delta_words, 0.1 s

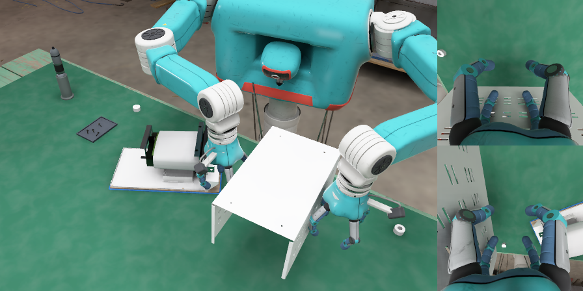R 16 657 630, 6 100 -4, -24 5 97, 70, tips 0 -42 123, 41 0 123, 0 41 123, -41 0 123. L 236 659 501, -5 100 3, 26 4 -97, 69, tips 0 42 123, 41 0 123, 0 -41 123, -42 0 123. Base. Camera 848, 0 66 75, 100 0 0

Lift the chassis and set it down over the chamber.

R left 3 up 15 away 20 tipaway 1 ccw 2 open 2t500498500i500500500m500500500r496500500 L left 18 up 17 away 30 tipright 1 open 5t500500500i500500500m500495499r496500499 B500500500
